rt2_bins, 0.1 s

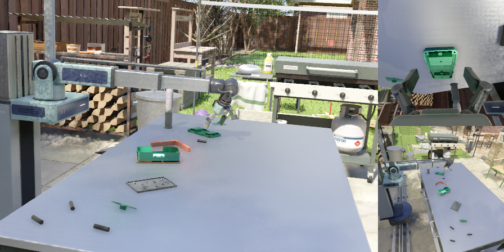R 819 203 55, -35 25 -90, -55 -83 -1, 96. Base. Camera 1165 -1958 555, -21 95 -23, 97 22 5

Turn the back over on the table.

0 128 128 125 128 128 128 0 128 128 128
